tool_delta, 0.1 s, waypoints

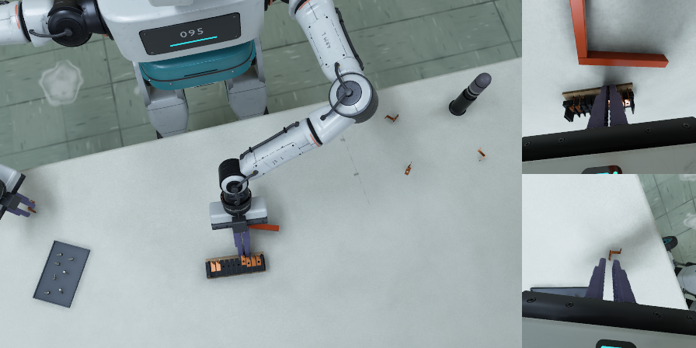R -579 1226 269, 0 100 0, 40 0 92, 14. L -35 1255 168, 7 86 -50, 99 0 13, 4. Base. Camera 1278, 1 96 28, 100 -1 0

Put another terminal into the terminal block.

R500500500500499499500 L503501498501501499503 B500500500
